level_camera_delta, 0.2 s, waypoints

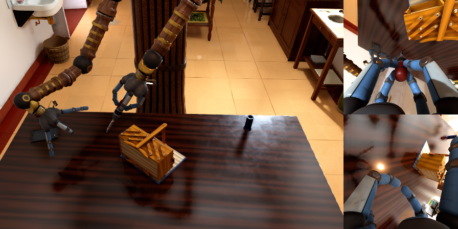R -505 1084 1077, 67 74 -1, 51 -47 -72, 10, tips 0 -14 162, 146 0 157, 0 15 163, -146 0 158. L -219 876 1056, -53 84 -9, 85 51 -15, 28, tips 0 23 178, 22 0 177, 1 -24 178, -24 0 178. Base. Camera 1982, 1 66 75, 100 -2 0

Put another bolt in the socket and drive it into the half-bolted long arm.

R492502505495494504499t500501500i501500500m500500500r500500500 L508490499500504493485t501472482i464501474m500542470r539500472 B500500500
